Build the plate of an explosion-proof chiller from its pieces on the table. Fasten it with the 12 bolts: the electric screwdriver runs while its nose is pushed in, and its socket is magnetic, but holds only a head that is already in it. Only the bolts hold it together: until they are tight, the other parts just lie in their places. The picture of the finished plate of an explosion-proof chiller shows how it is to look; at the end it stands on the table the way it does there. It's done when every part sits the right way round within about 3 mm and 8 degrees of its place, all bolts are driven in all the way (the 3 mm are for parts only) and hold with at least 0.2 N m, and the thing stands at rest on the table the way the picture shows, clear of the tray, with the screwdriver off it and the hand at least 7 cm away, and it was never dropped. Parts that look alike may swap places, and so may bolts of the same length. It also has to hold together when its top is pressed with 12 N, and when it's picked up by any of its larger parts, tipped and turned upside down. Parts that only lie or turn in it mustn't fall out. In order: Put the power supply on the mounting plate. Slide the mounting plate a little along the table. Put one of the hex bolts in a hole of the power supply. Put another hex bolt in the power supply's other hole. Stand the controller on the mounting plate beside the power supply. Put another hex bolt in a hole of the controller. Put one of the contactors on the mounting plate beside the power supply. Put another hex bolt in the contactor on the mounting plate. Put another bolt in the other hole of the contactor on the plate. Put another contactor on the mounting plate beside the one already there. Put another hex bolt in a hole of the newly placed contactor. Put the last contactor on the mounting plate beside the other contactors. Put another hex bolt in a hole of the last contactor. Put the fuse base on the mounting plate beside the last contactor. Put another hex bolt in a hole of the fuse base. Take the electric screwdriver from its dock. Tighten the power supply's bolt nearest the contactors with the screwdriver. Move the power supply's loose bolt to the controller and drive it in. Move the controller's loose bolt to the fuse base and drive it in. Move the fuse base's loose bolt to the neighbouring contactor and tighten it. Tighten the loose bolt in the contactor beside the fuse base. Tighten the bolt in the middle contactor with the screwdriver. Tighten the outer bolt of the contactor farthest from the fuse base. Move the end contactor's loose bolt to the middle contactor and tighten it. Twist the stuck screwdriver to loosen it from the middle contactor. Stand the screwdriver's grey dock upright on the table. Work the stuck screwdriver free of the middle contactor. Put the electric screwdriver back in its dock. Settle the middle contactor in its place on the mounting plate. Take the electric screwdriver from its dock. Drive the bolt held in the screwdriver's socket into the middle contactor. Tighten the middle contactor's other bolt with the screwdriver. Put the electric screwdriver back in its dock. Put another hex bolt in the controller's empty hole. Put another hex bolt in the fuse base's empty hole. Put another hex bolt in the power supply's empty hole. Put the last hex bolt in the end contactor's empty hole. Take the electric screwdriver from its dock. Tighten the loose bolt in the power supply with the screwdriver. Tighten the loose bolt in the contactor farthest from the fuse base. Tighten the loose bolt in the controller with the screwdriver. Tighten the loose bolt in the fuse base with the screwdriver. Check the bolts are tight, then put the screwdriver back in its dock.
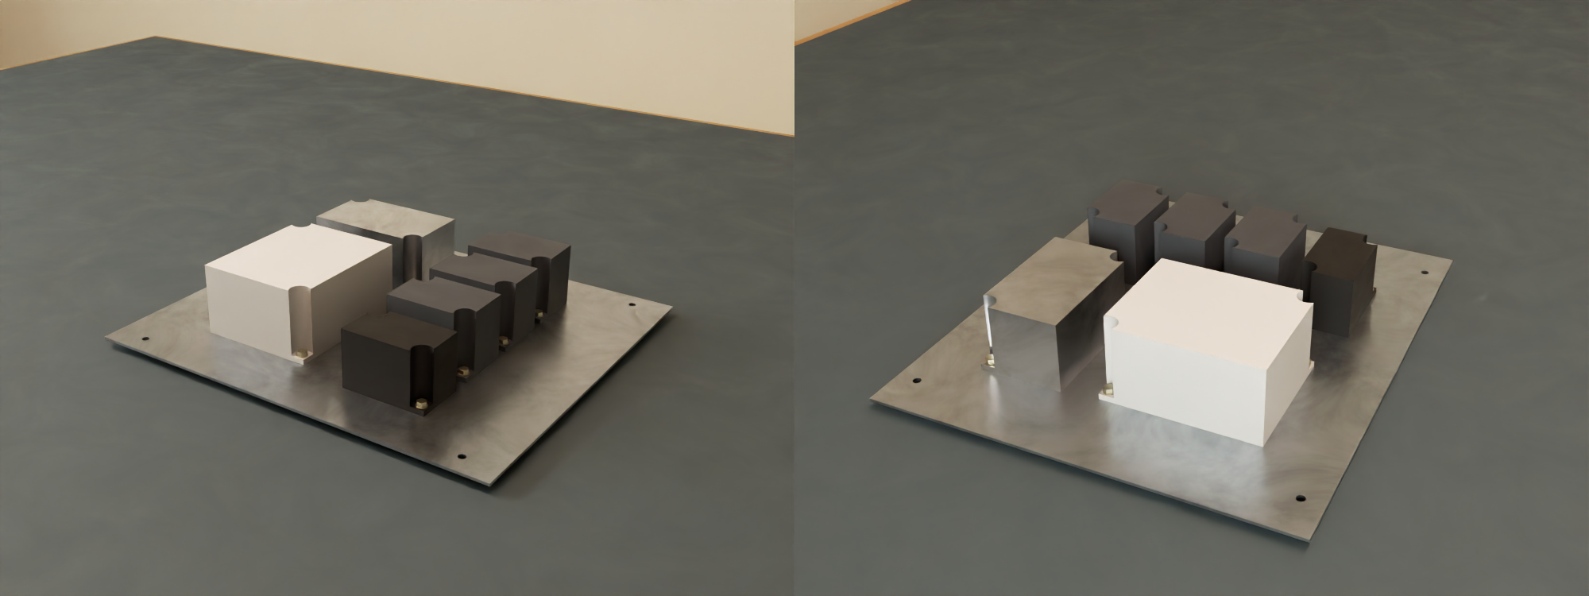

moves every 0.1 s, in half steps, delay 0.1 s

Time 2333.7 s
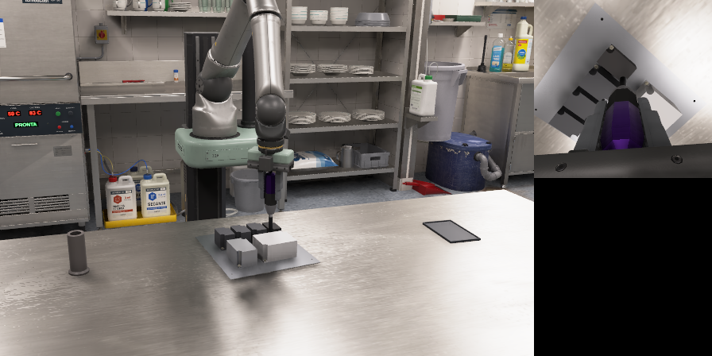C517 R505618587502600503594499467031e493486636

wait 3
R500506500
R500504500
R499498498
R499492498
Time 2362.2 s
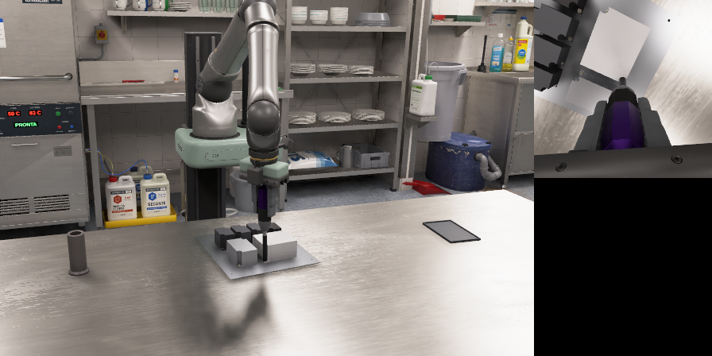C517 R501618554502600504583500444031e494500621

R500502500500492500500
R500504500500488500500
R500504500500486500500
R500504500500486500500
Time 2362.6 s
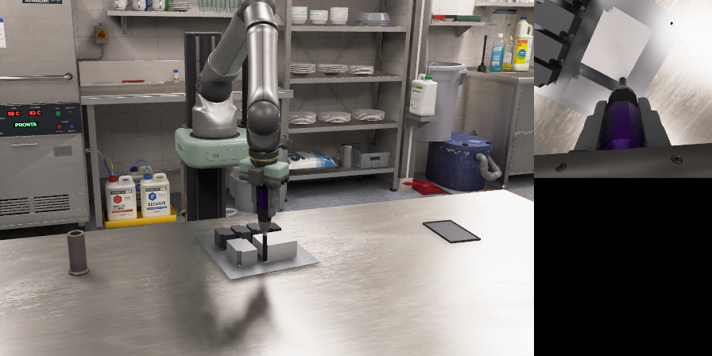C517 R501618555502600503586500449031e493500621

R500506500500488500500
R500506500500490500500
R500506500500492500500
R500506500500494500500
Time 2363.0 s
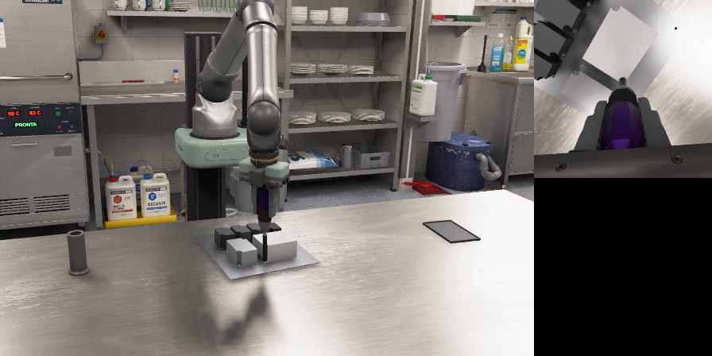C517 R501618555502600503591500458031e492500621

R500506500500496500500
R500506500500494500500
R502506499500494500500
R502508499500494500500
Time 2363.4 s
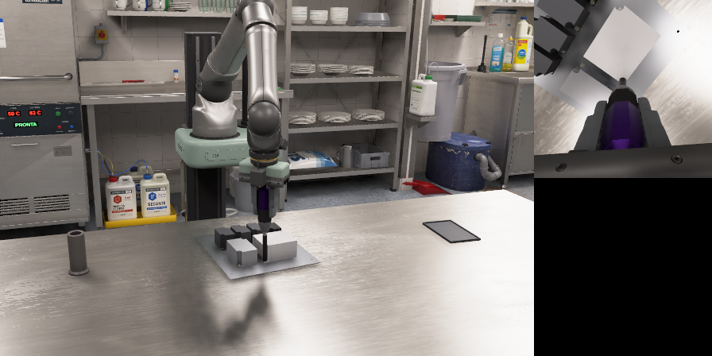C517 R501618555502600504592499461031e492500621

R500508500500494500500
R500508500499494498500
hold
R502508499500496500500
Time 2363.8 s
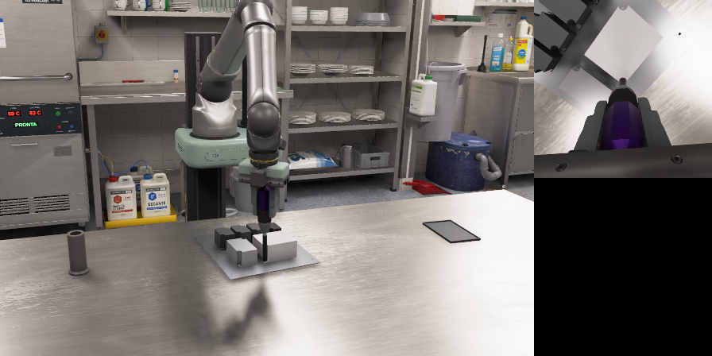C517 R501618555503600504594499465031e491500620

hold
R500508500
hold
hold
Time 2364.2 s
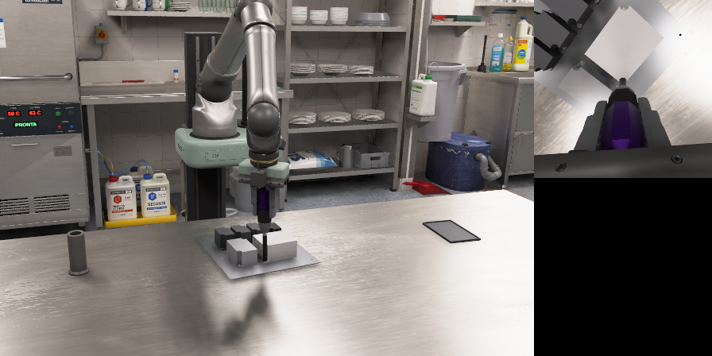C517 R501618555503600504594499466031e491500620

hold
hold
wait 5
R500506500
R502502499
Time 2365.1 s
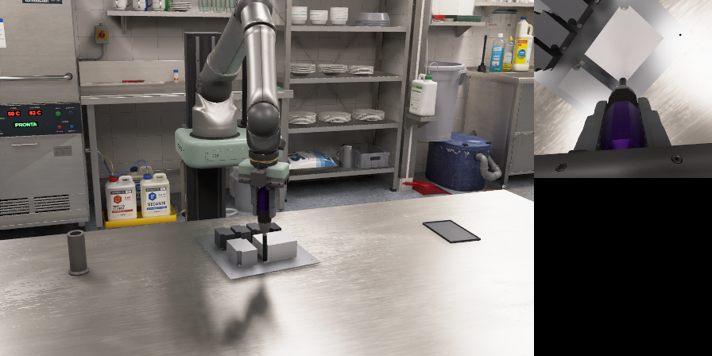C517 R501618555503600504594499466031e491500620

R502498499
R502494499
R500490500
R499490498
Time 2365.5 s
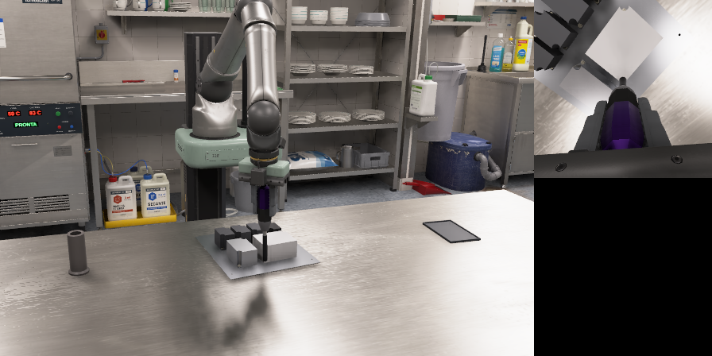C517 R501617555502600504594499466031e491500621

R500488497
hold
hold
hold
hold
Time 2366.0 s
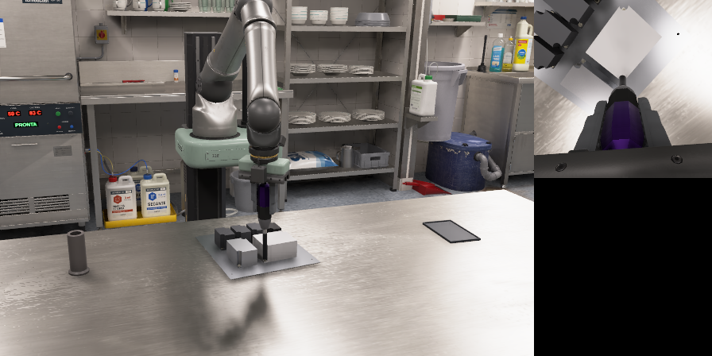C517 R501616554502600504594499467031e491499621

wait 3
R500496500
R500488500e508496506
R499478498
R499464496
R496454495498500501500
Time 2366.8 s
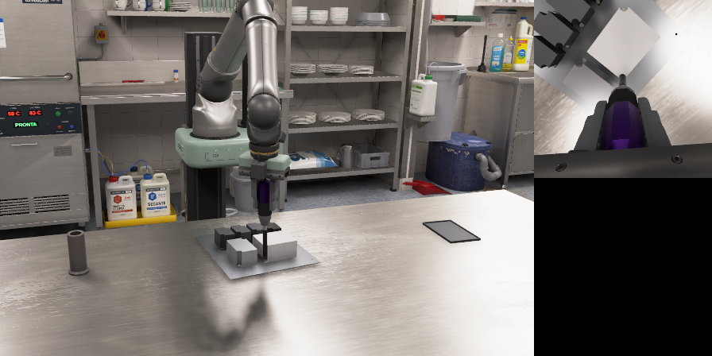C517 R501613554502600504594499467031e492498622

R492454509496500501500
R484464527494500502500
R472478547490500503500
R466492562487500506500
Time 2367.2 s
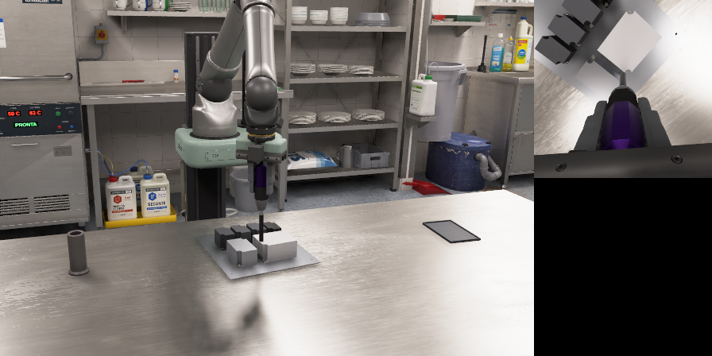C517 R498604560501600498594499467031e490488631

R464500569485500507500
R468504564487500506500
R478504548491500505500
R488500529495500504500
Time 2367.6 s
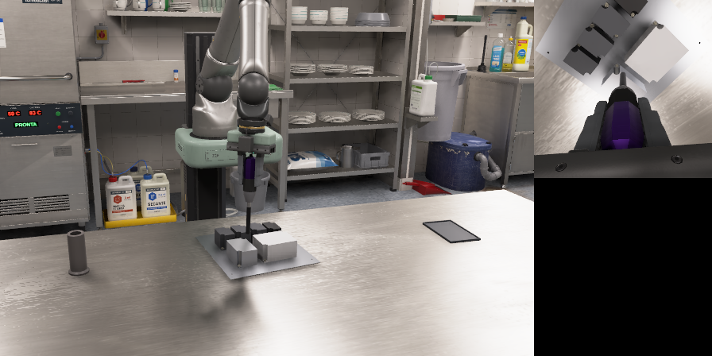C517 R491605572497599489594499467031e488481640

R496500511
R498500504500500500500
R500498500
hold
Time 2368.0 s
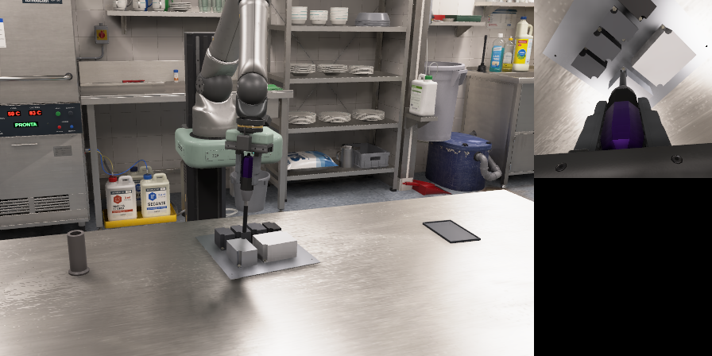C517 R490605575496599487594500467031e488480643

hold
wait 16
R500502500
R500510497
R499520496502500499500
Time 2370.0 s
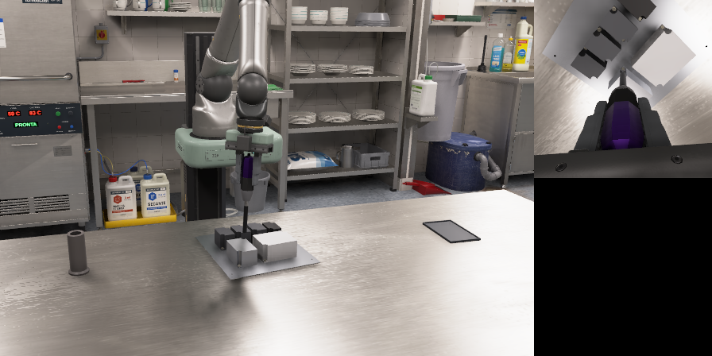C517 R490605575496599487594500467031e488480643

R499532493
R499538493
R500536494
R499528496
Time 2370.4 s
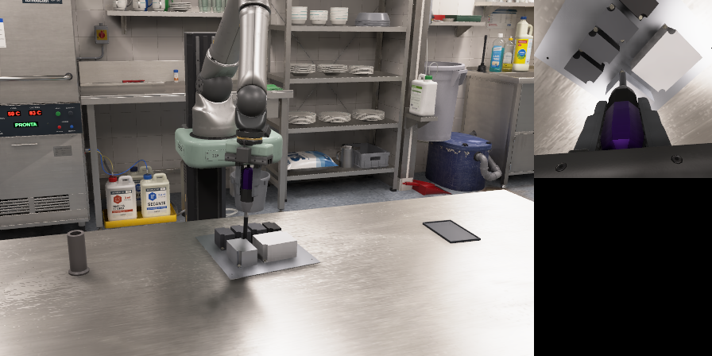C517 R490614573496599488594500467031e489485636

R497518497
R497508497
R499504498
R500504500500498500500
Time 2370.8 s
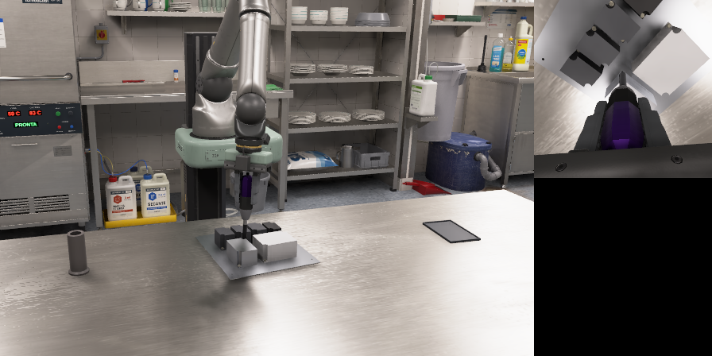C517 R490617572496599488594500467031e490486634

R501504502500494500500
R501504502500486500500
R501502502500478500500
R500500500501476502500
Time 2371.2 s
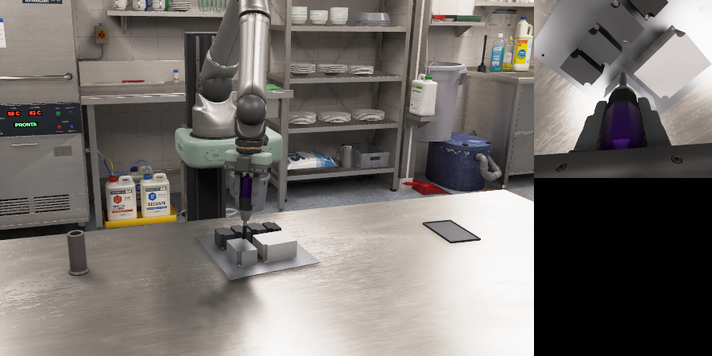C517 R490617573496599488597501474031e489486633

R500500500501474502500
R497500500501472502500
R497500497501474502500
R499500496501474502500
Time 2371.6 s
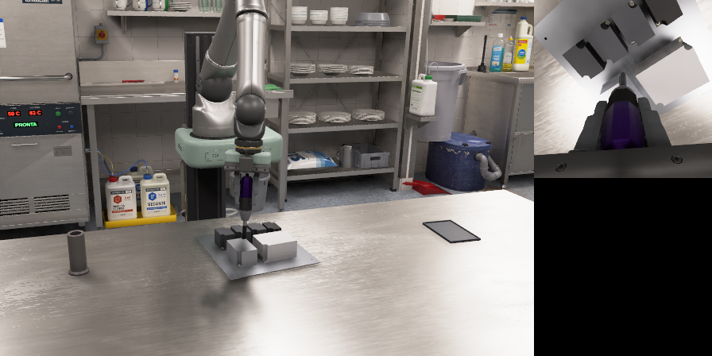C517 R490617573497599488600502494031e487486633

R502500496500474503500
R503500497500474503500
R503500497500472503500
R504500499498472501500
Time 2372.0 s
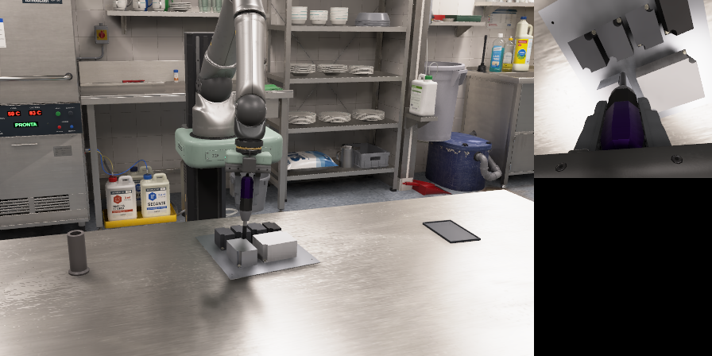C517 R490618573497599490599505515031e485486632

R504500502497474500500
R503500503498474501500
R501500502500474500500
R498500501500474500500
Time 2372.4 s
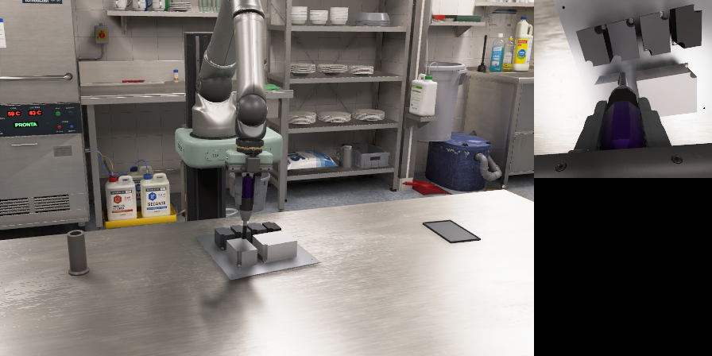C517 R491618574496599489593507535031e484486631

R498500501500476500500
R500500500500480500500
R499500498500488500500
R500500497
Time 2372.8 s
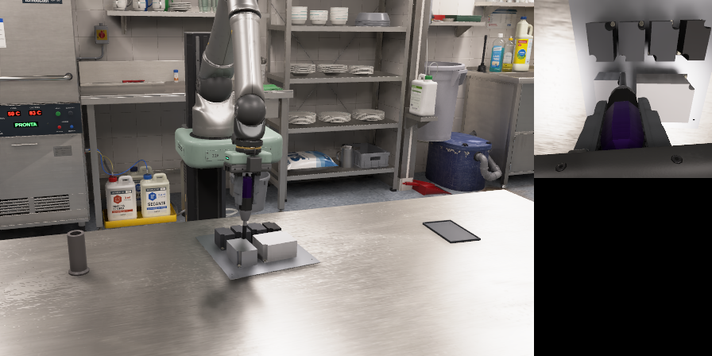C517 R490618574498599489586508550031e481485631

hold
R502502499500500500500
hold
hold
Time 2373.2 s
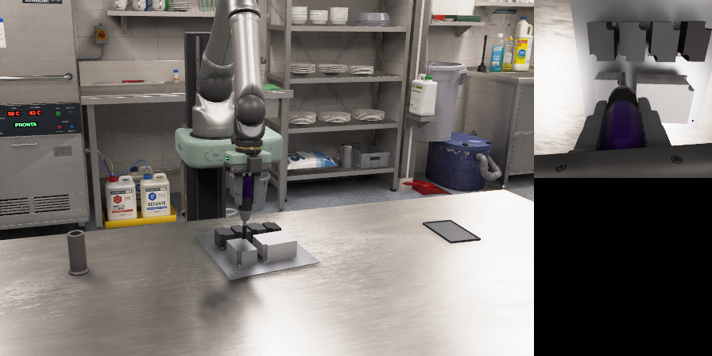C517 R490618574498599489586508550031e481486631

hold
hold
hold
hold
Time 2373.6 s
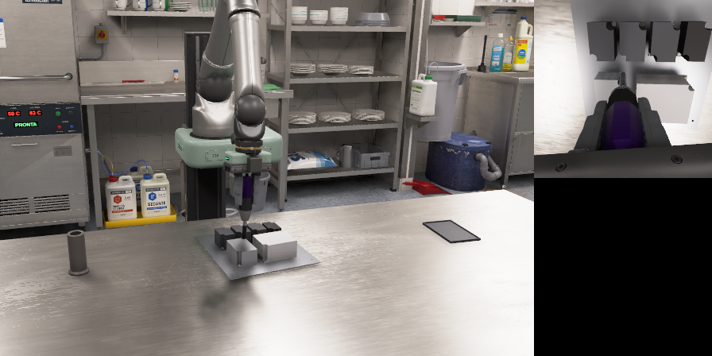C517 R490618574498599489586508550031e481486631

hold
hold
R500502500499504498500
R502502499499512498500
R502504499497522497500
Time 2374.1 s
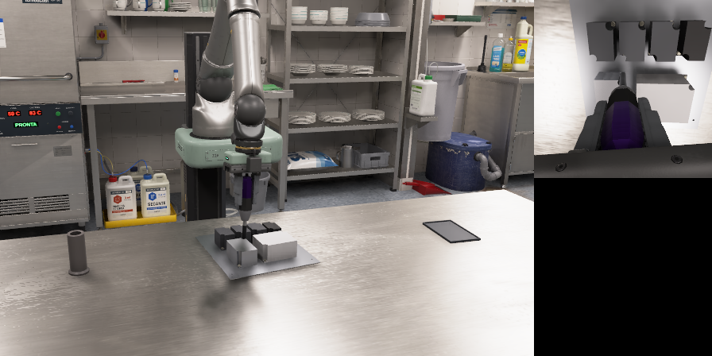C517 R490618574498599489587507548031e481485631

R500504500499536496500
R499504498498546494500
R500506500498546494500
R500506500497542497500
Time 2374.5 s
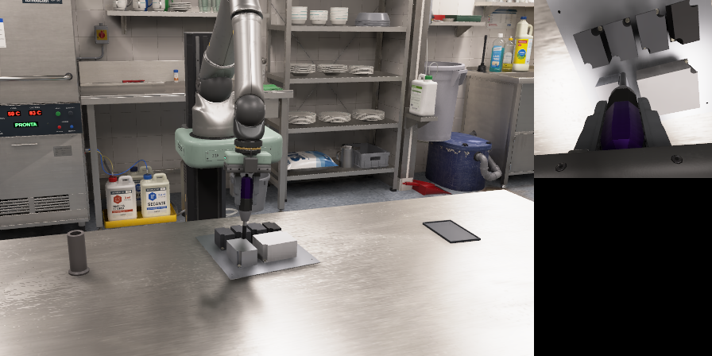C517 R490618573498599489597505522031e483486631

R502506499497532497500
R502506499499526496500
R500506497499524496500
R502506499499522498500
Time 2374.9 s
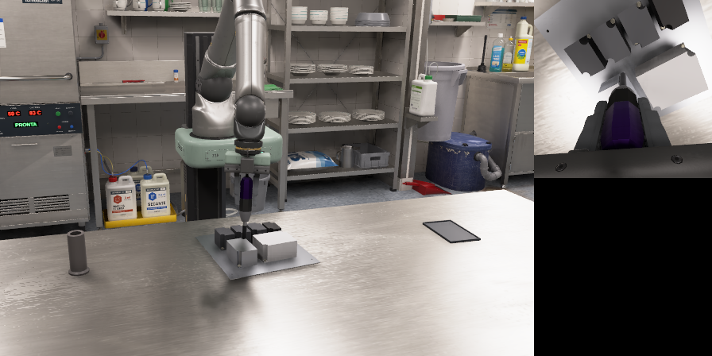C517 R490618573497599489600503499031e486486632

R502506499499520498500
R499508498497520497500
R499508498497522497500
R502506499499522498500
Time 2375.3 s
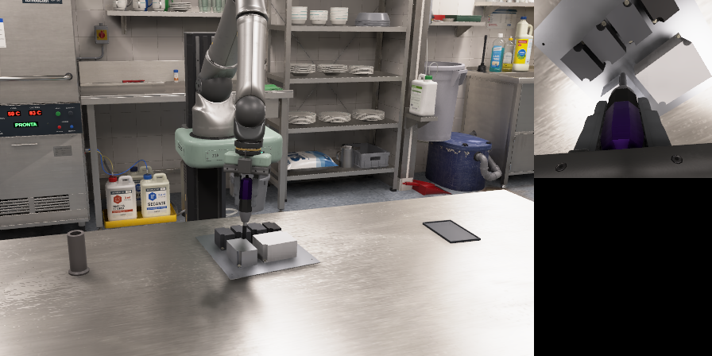C517 R490618573497599489599501483031e487487632

R502506499499520498500
R499508498497518497500
R499508498497514497500
R499506498499508498500
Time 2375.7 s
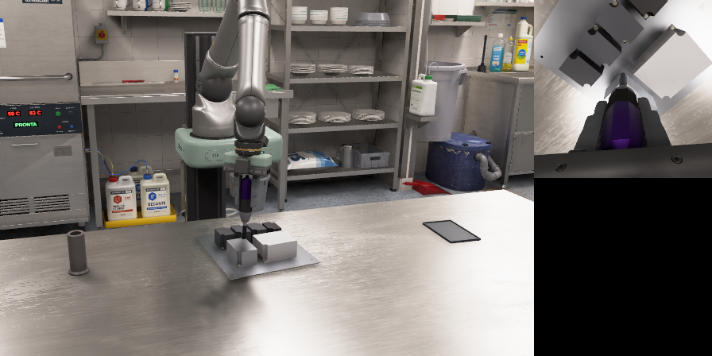C517 R490618572497599489595500469031e489487632

hold
hold
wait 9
R502502499
R500498500
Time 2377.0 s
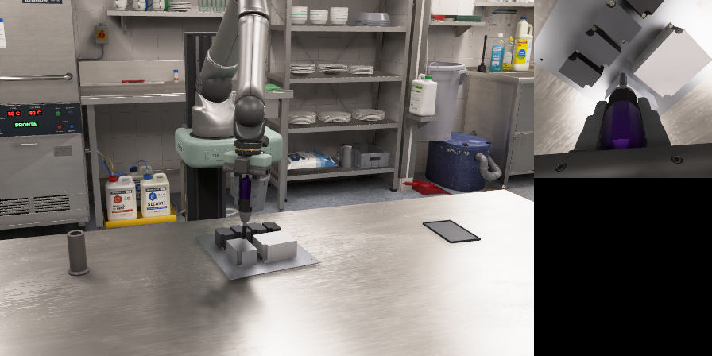C517 R490618572497599489595500467031e489487632

R501492502
R501490502
R502490499
hold
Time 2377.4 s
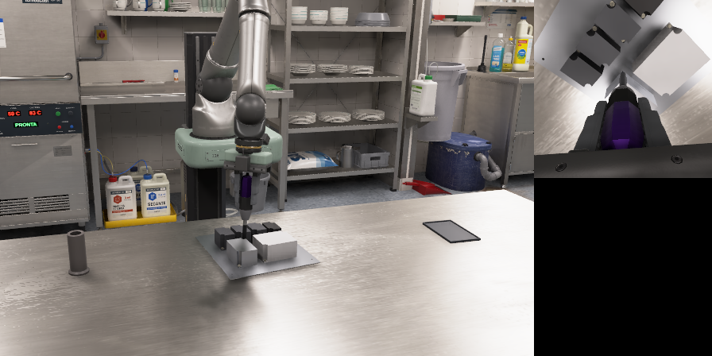C517 R490617572496599488595500467031e489486634

R500496500
hold
R500498500
hold
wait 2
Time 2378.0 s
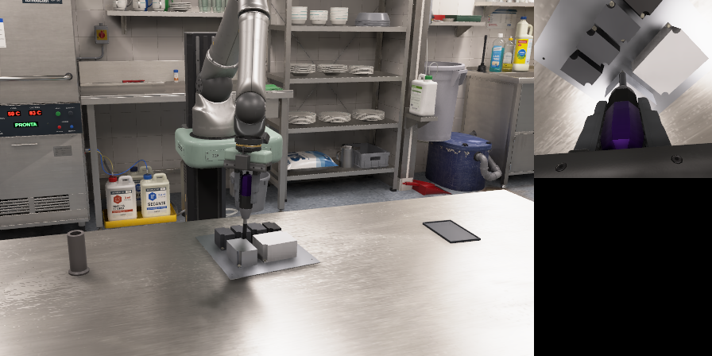C517 R490616572496599488595500467031e489486634

hold
R500496500
R501490502
R503480503
R502466506
R499454508
